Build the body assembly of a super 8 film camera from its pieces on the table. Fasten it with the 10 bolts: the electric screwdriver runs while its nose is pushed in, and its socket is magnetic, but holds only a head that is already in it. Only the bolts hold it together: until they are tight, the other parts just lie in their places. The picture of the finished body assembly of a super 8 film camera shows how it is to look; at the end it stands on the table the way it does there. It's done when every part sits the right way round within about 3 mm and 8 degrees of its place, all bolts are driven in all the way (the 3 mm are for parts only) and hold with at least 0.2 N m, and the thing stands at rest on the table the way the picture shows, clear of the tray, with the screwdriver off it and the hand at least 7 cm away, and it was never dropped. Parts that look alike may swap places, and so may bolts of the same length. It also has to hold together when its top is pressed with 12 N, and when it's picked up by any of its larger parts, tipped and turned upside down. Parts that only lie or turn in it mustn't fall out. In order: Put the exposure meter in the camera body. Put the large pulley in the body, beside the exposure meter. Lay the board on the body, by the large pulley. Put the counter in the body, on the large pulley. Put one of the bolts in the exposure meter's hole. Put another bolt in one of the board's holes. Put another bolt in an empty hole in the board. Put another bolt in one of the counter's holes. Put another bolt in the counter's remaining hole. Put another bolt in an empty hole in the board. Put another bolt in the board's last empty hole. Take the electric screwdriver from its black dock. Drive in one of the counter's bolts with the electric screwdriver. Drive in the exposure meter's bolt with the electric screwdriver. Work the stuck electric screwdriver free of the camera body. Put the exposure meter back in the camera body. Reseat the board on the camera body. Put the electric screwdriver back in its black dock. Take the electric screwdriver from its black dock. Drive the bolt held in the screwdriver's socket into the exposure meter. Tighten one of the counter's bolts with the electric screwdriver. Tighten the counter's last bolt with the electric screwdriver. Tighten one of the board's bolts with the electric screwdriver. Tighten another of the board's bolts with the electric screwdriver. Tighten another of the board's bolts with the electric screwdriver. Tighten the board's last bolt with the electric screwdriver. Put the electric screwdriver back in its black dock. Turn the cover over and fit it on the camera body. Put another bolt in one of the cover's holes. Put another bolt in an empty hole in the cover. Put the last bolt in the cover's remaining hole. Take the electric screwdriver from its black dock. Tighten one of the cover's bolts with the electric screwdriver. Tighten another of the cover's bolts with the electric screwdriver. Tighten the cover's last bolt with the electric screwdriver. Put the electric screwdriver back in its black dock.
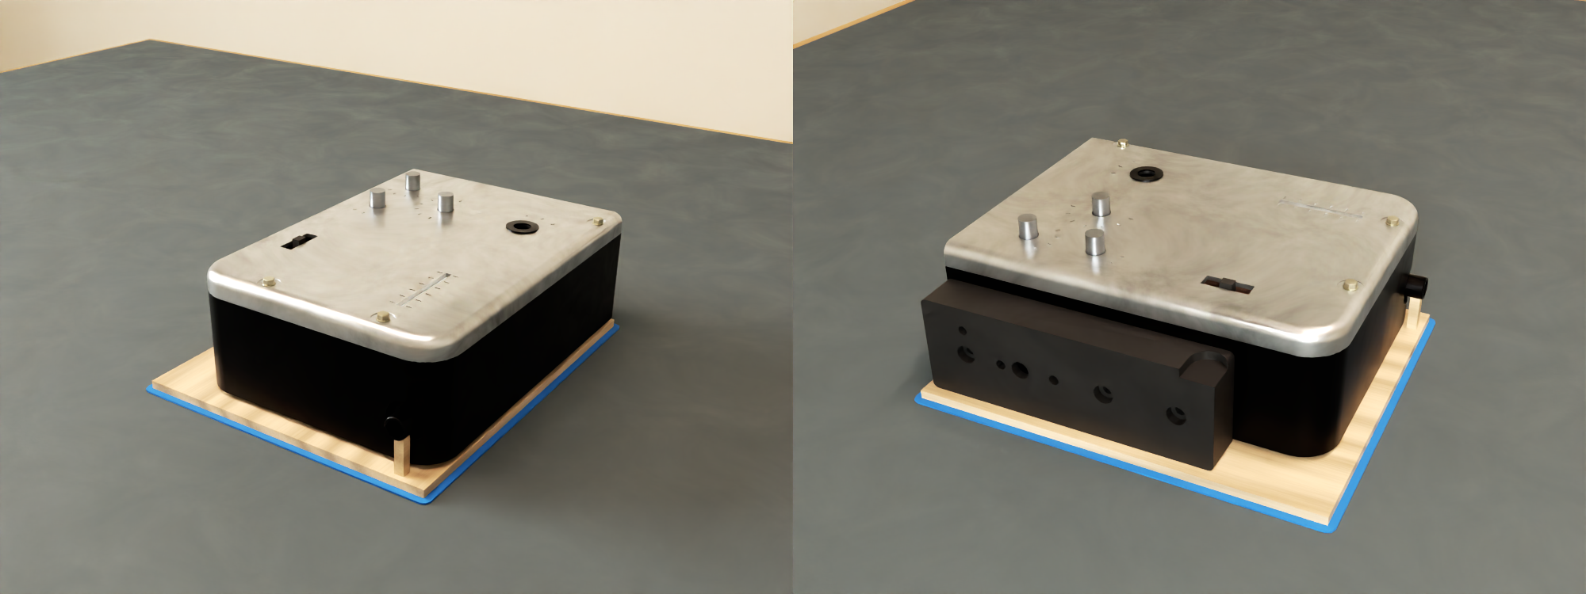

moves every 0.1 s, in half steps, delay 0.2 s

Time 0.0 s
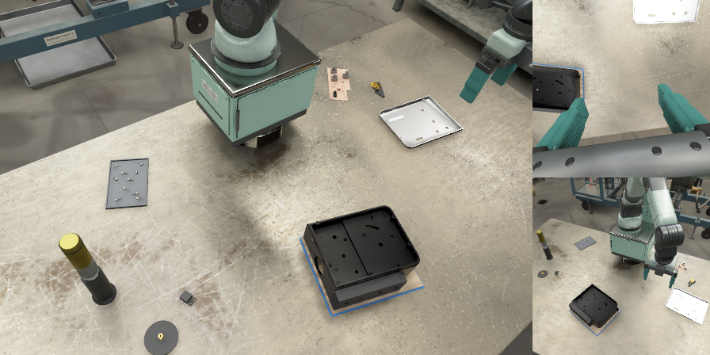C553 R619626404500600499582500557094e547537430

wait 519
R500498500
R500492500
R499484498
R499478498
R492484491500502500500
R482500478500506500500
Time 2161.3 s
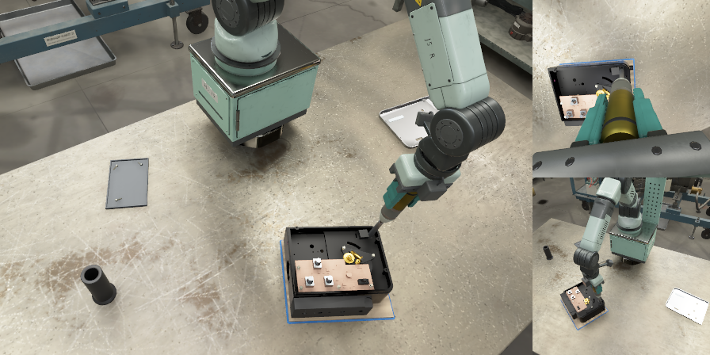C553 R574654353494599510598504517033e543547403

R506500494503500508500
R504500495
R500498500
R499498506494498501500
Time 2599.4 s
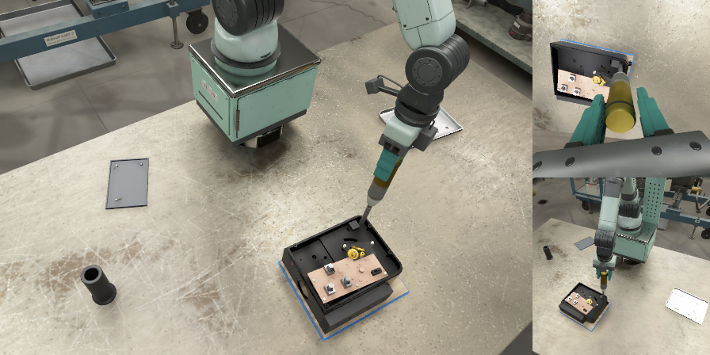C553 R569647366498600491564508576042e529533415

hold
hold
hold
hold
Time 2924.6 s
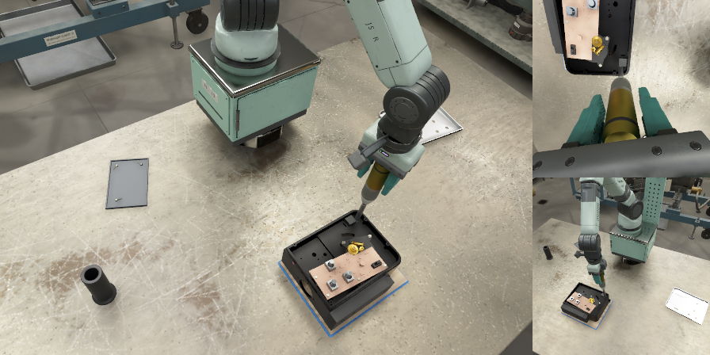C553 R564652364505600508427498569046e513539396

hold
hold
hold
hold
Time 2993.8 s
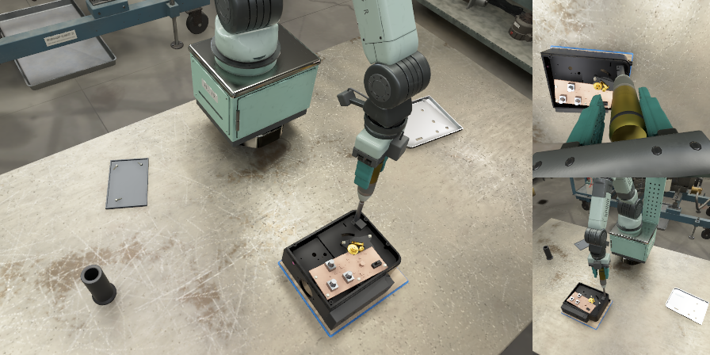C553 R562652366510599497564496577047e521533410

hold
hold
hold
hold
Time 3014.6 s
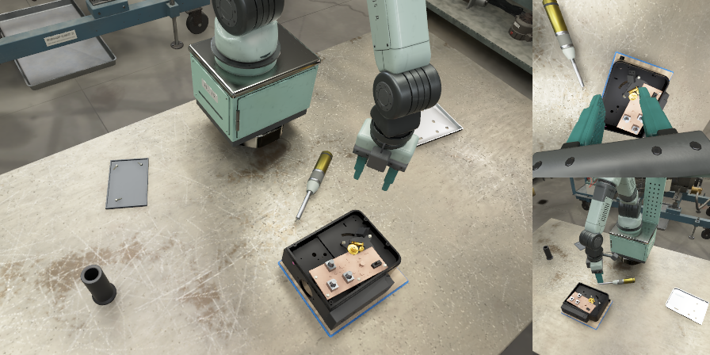C553 R563652364508600504587495450046e530535411

hold
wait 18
R502500499
R505500497502500503500
R507500496503500505500
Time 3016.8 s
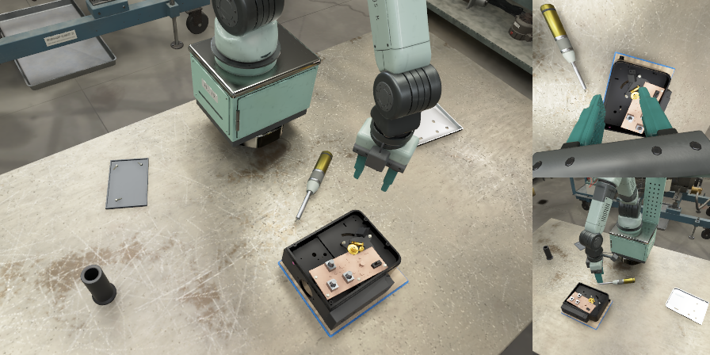C553 R563652364508600505585496448046e531535412

R507500496503500505500
R507500496503500505500
R508500495503500505500
R508500495503500505500
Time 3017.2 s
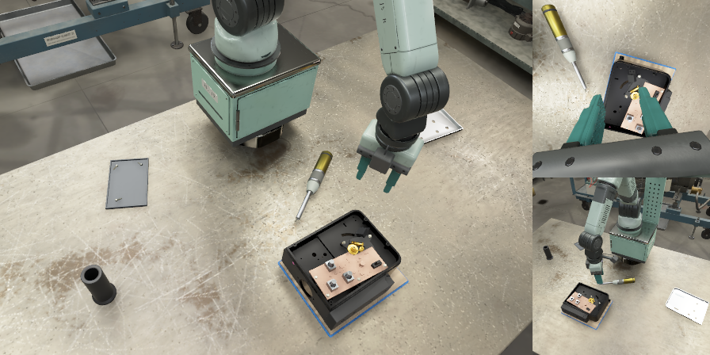C553 R564652363505600507585499448046e534537411

R508502495503500505500
R508500495503498505500
R508500495503498505500
R505500497
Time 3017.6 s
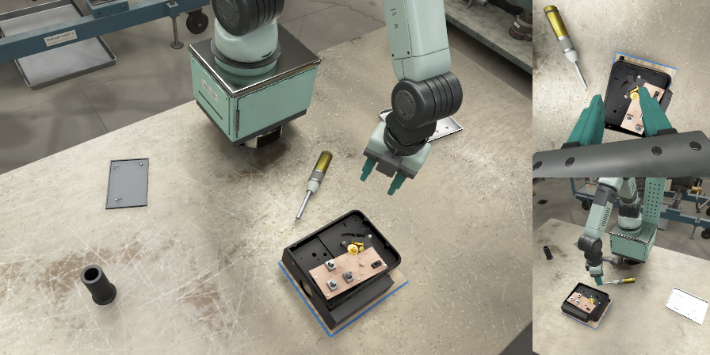C553 R566652362501600509585503448046e536539410

R503500498
hold
R500500500
hold
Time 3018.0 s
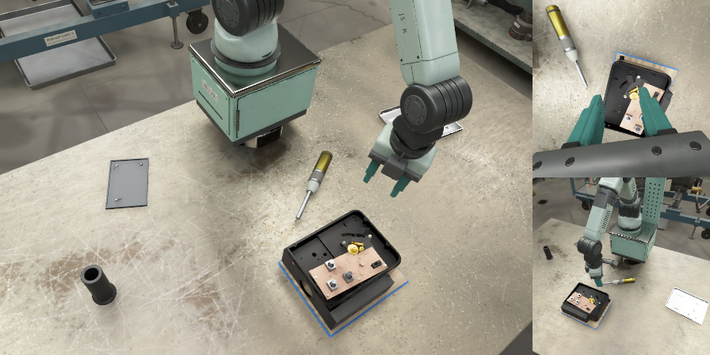C553 R567652362499599510586506449046e537540409

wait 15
R501500502500490500500
R502500503500476500500
R504500502499470498500
R504500502499468498500
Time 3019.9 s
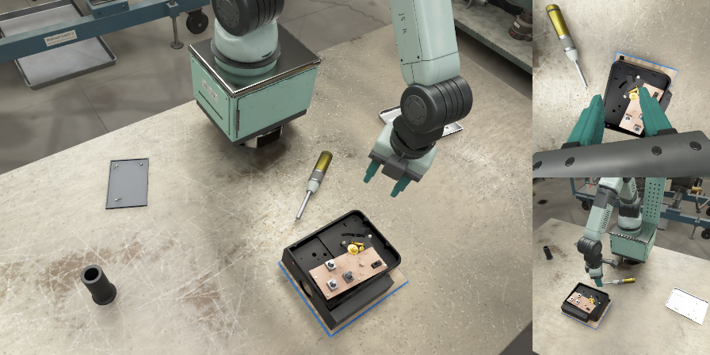C553 R567652362499599510587506451046e537540409

R502500503499468498500
R502500503499468498500
R502500503500470500500
R505500504500470500500
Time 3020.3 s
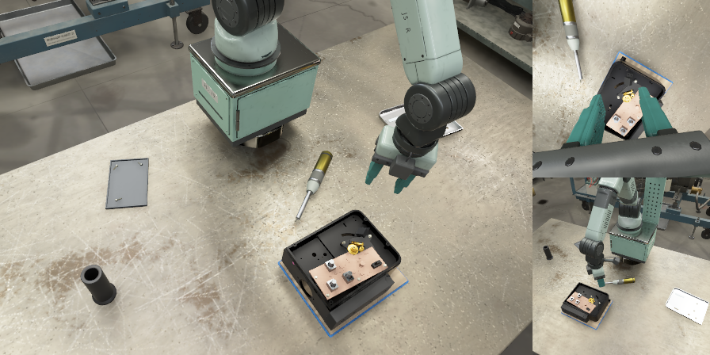C553 R568652362497600509597505476046e536540409

R504500502500468500500
R502500503500468500500
R502500503500468500500
R502500503499468498500
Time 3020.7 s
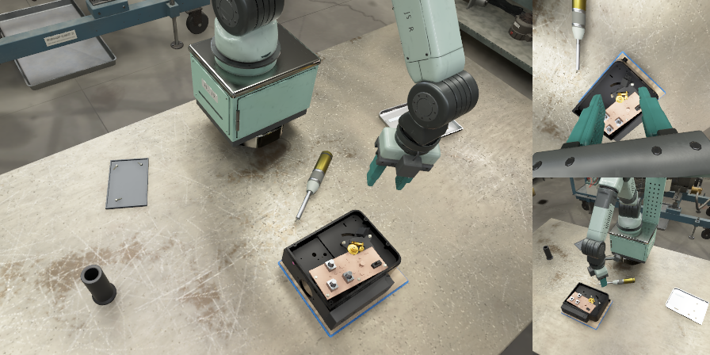C553 R569652363495600508600505499046e536540408

R502500503499470498500
R502500503500468500500
R502500503501468502500
R505500504500470500500
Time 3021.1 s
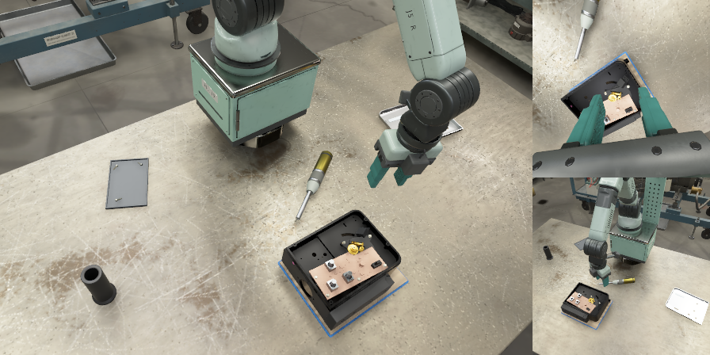C553 R569652364495600506598504520046e535539408

R504500502500468500500
R502500503500468500500
R502500503501468502500
R502500503501470502500
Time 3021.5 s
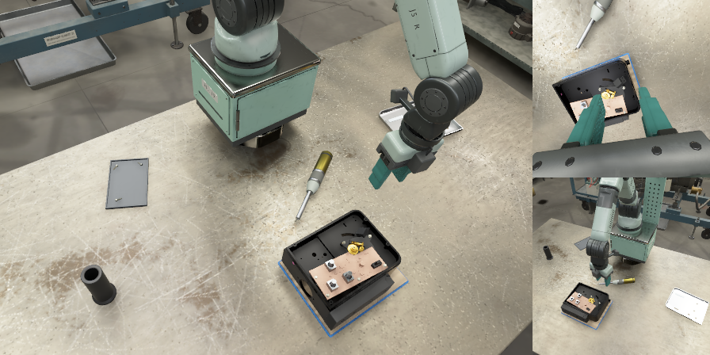C553 R570652365493600505589504545046e535539408

R501500502500480500500
hold
hold
hold
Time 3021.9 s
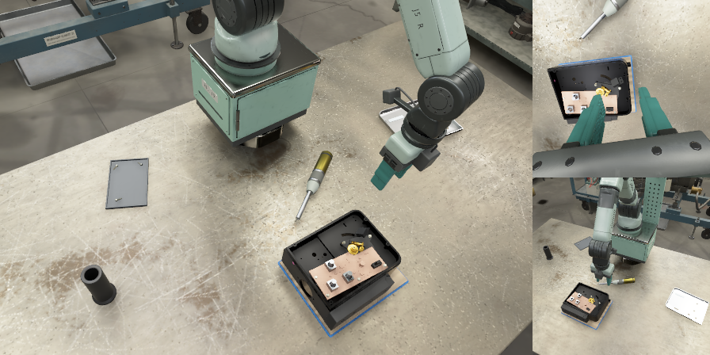C553 R570652365492600503580505560046e534539408

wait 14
R500500500500498500500
R499500503500488500500
R500500504500474500500
R500500504500468500500
R499500506502466499500
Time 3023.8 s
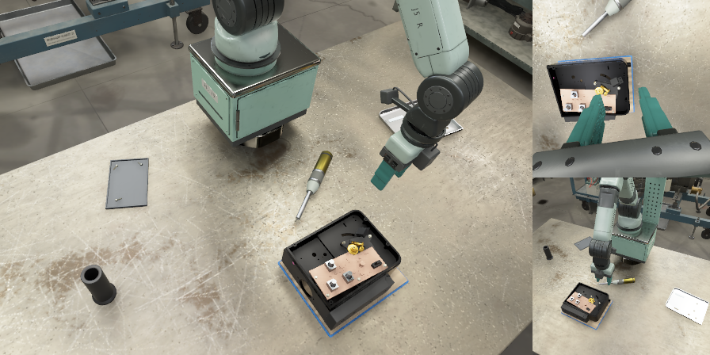C553 R570652365491600503576505565046e534539408

R498500504500466500500
R500500504500466500500
R500500504500466500500
R499500506500466500500
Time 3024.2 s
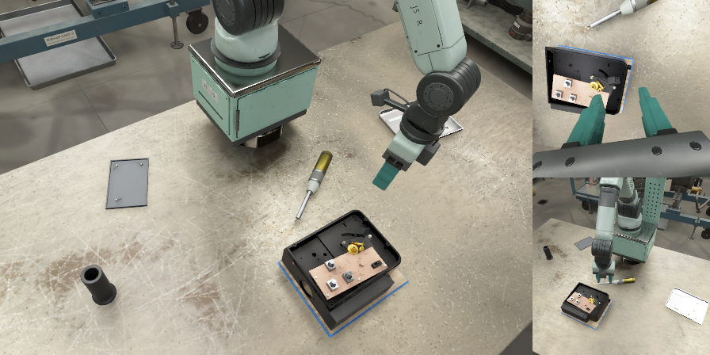C553 R570652367491600501557505582046e533538408

R499500506500466500500
R499500503500468500500
R499500503500466500500
R500500504501468502500
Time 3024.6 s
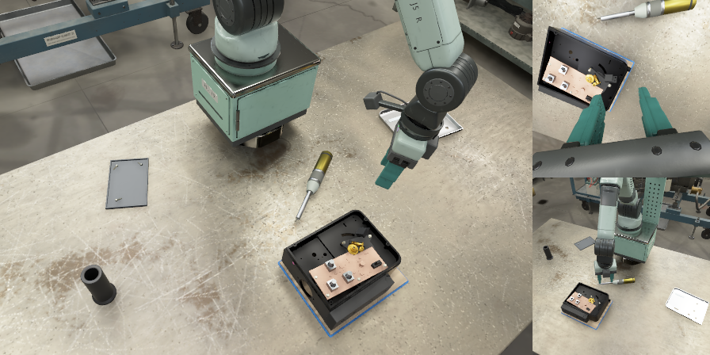C553 R570652368491600499534504594046e532538408

R500500504501478502500
hold
hold
hold
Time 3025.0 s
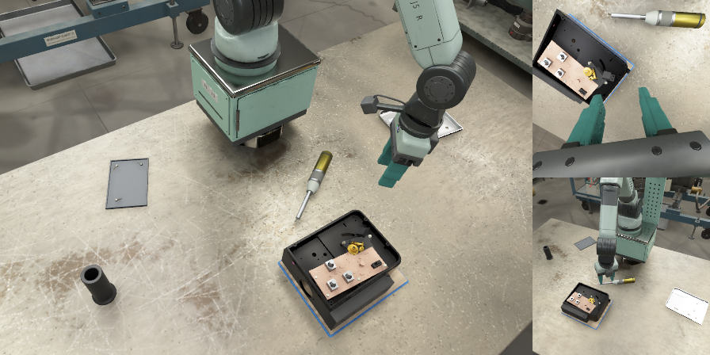C553 R570652368490600497515504599046e531537408

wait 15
R498500501500492500500
R497500502500480500500
R497500502499470498500
R498500504499468498500
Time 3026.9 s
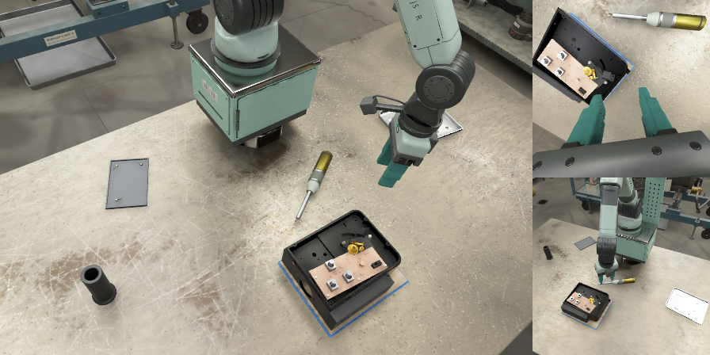C553 R570652369491600497511504599046e530537408

R498500504500468500500
R495500503500466500500
R495500503500468500500
R498500504500468500500
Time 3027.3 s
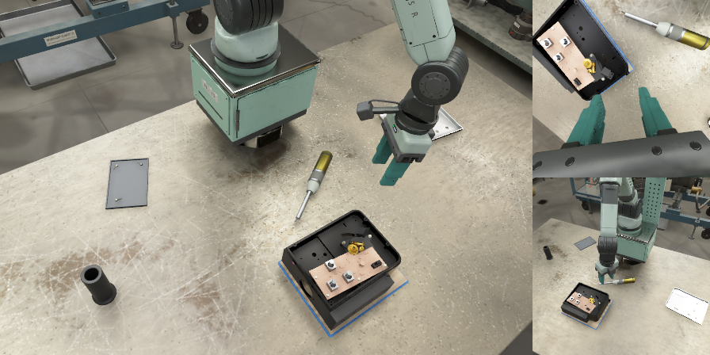C553 R569652369492600494487505599046e529536408

R498500504500468500500
R495500503500466500500
R497500502500468500500
R497500502500468500500
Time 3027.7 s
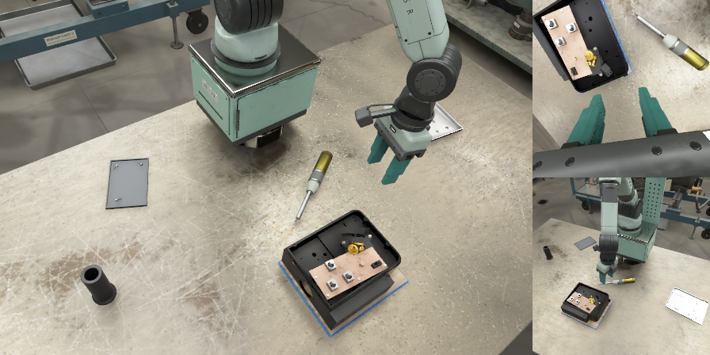C553 R568652370494600492464505593046e526536408

R497500502500474500500
hold
R500498500
hold
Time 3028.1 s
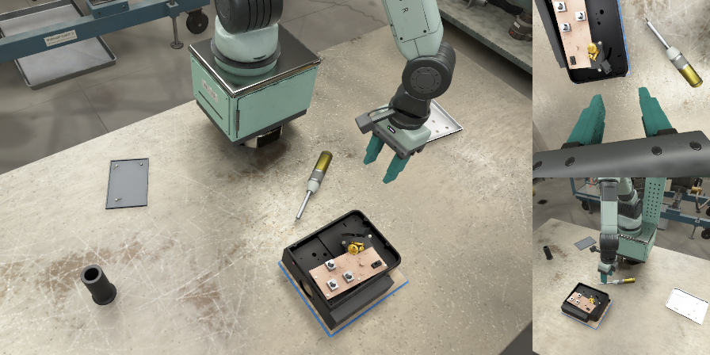C553 R568652371495600491445505583046e524535408

hold
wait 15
R501500497
R501500494
R501500494
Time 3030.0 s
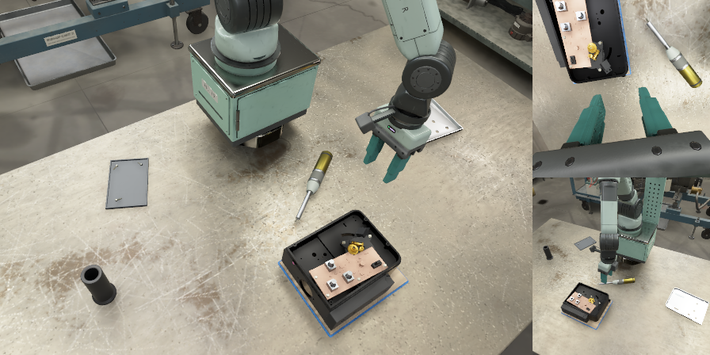C553 R568652370495600491445505584046e524535408

R501500497502500499500
hold
hold
hold
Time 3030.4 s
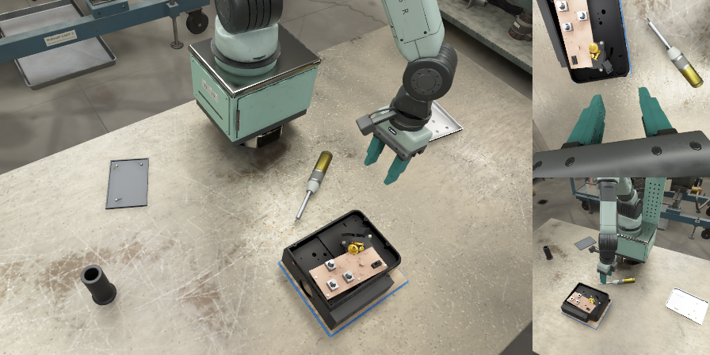C553 R568652370496600492445504584046e524535407

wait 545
R500496500
R499492498
R497492499500498500500
R493496500502496499500
R481512500509490499500
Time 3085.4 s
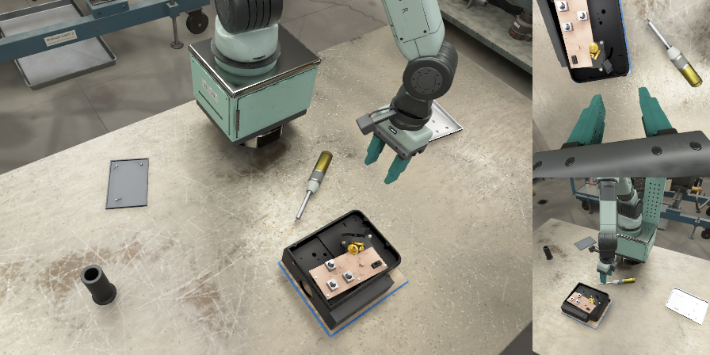C553 R568651370496600492445504584046e524535407

R467530499515484498503
R452548502520480495500
R444560502524474492500
R441568504526472489495
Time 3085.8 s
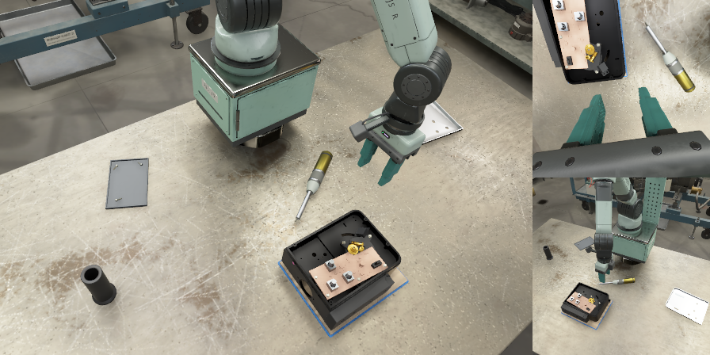C553 R563655370498600499438499578049e519537401

R441572504525472487500
R441574504523472484500
R442574505522472482505
R443576507520474478500
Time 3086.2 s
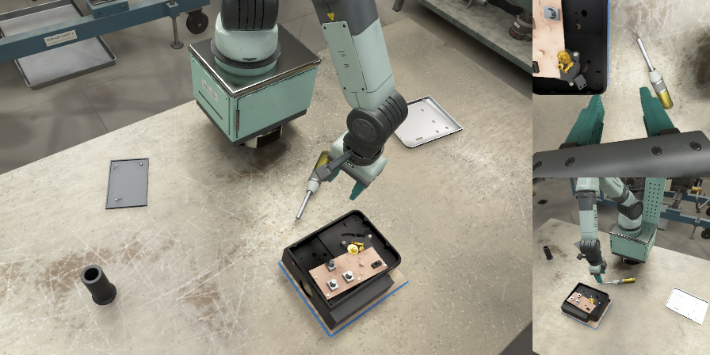C553 R550670370504598518423491563044e506548385

R449574508519476477500
R458564507513480480500
R466554507509484485500
R480538503506490491500
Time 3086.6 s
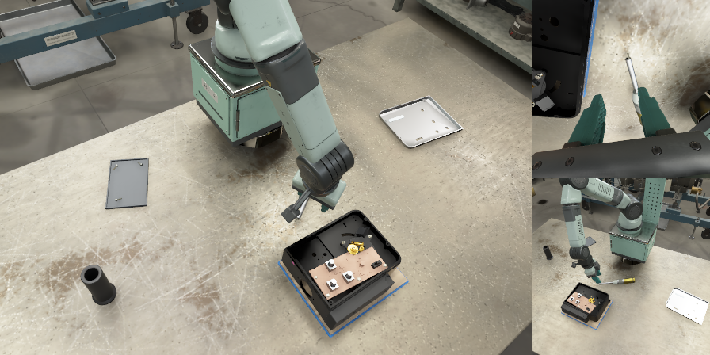C553 R538686372514593534411497546044e489565372

R489532502502496496500
R496528500
R500526500
R502518499500500500500
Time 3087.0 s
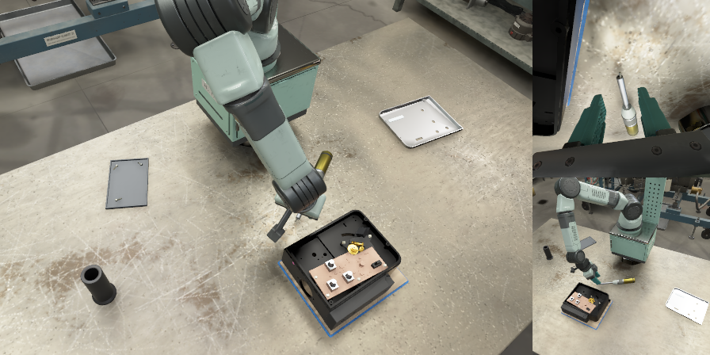C553 R534694373517591538408500540044e485571369

R500510500
hold
hold
hold
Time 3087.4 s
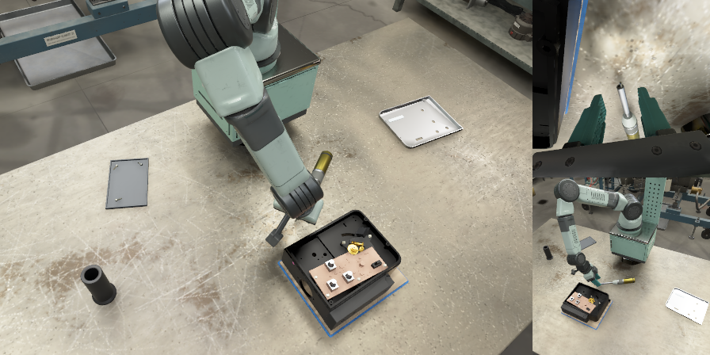C553 R534698372517591538408501540044e486575367

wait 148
R500502500497500502480
R498506497485500507500
R496508493476500510500
R495506492474500511500
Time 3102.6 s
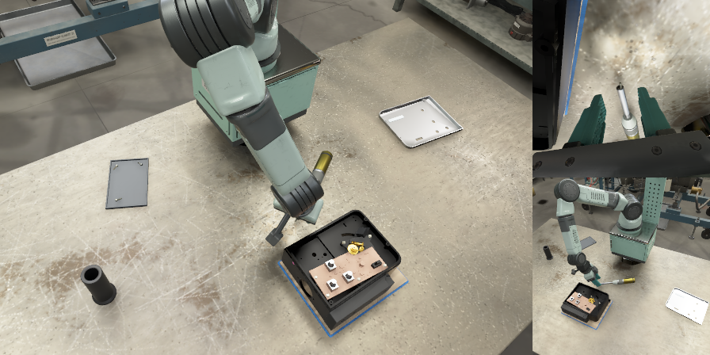C553 R534698372516592536408500540042e486574367

R495506492474500511500
R495506492472500512500
R495506492473500514500
R496506490475500513500
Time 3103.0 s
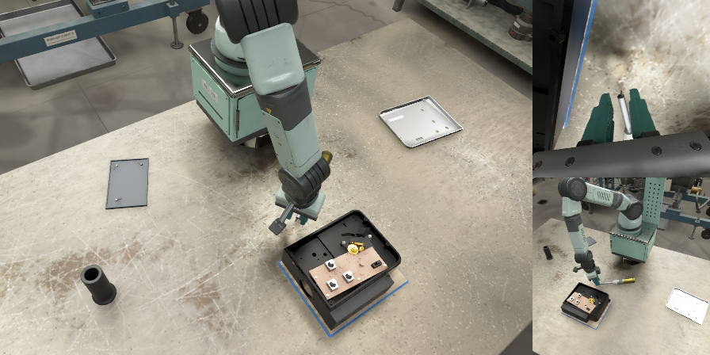C553 R533700371509598517408501540024e500566370

R496504490477500509500
R499502494
R500500496495500503500
hold
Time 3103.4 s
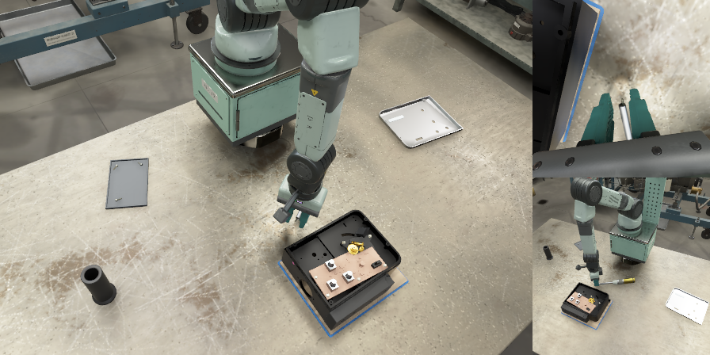C553 R532701369501600501408501540024e524562377

hold
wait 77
R500500500500500500492
hold
R497504499
